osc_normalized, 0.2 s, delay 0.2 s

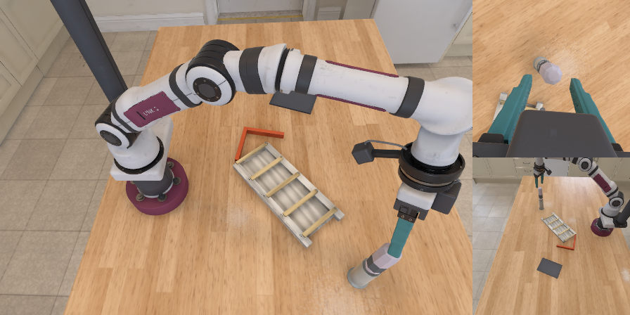R 520 -224 1015, 10 -26 -96, -60 -79 15, 50. Camera 282 -392 1489, -7 57 -82, 100 3 -6

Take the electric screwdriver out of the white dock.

[0.006, -0.023, -0.028, 0.029, -0.023, -0.035, -0.30]
